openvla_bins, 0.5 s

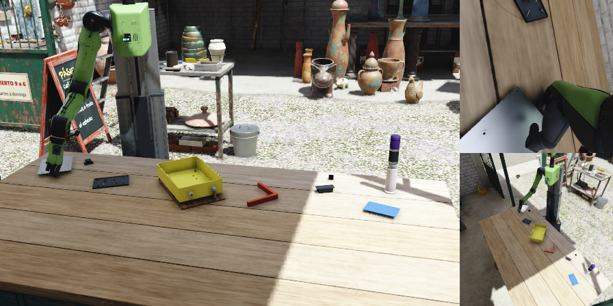R -787 80 2101, -46 67 58, 23 72 -65, 21, tips 17 21 106, 17 71 107, 6 43 74, -10 40 66. Base. Camera 1590, -3 -93 -37

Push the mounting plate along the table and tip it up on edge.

127 126 133 128 128 128 59 128 128 128 128 129 128 128 128 128 128 128 128 128 128 128
